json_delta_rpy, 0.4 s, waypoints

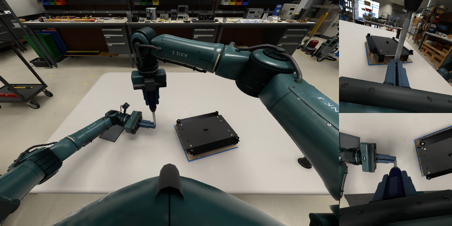R 481 69 999, -1 0 -100, 17 -99 0, 29. L 481 79 847, -17 -98 -7, -99 17 0, 3. Base. Head 0 45. Camera 111 0 1303, 71 0 -71, 0 -100 0

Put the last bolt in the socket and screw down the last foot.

{"right": {"position": {"x": -0.2, "y": 0.0, "z": 3.8}, "rotation": {"roll": -0.2, "pitch": 0.1, "yaw": -0.1}, "grip": 0.00}, "left": {"position": {"x": -0.3, "y": -0.1, "z": 1.8}, "rotation": {"roll": 0.1, "pitch": 0.0, "yaw": 0.0}, "grip": 0.05}, "base": {"forward": 0.0, "left": -0.1, "turn_left": 0.0}, "head": {"pan": 0.1, "tilt": 0.0}}
